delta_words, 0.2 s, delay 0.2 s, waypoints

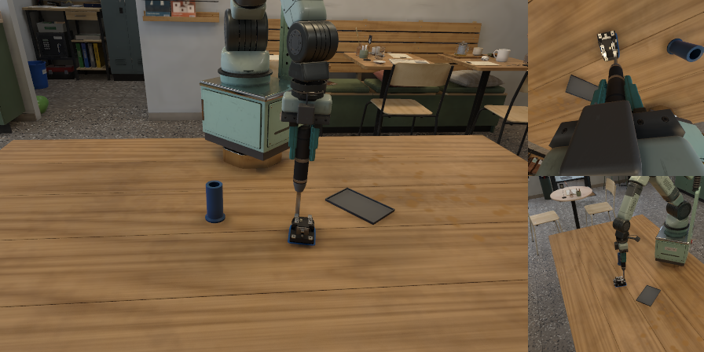R 90 320 744, -1 100 0, -99 -1 12, 30. Camera 508, 1 45 89, 100 -3 0

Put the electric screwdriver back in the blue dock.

R up 1 tipaway 0 close 30
